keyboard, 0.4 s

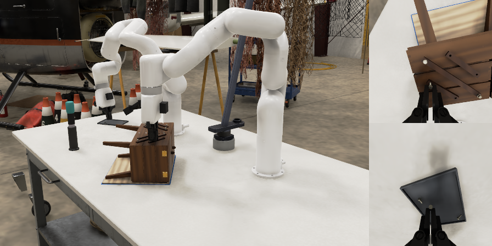R -433 589 2244, 20 95 -24, 68 4 73, 2. L -121 448 1436, 0 100 0, 24 0 97, 6. Camera 635, 0 27 96, 100 2 0

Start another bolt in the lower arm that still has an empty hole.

R> r28 w1 x2 L> a1 x6
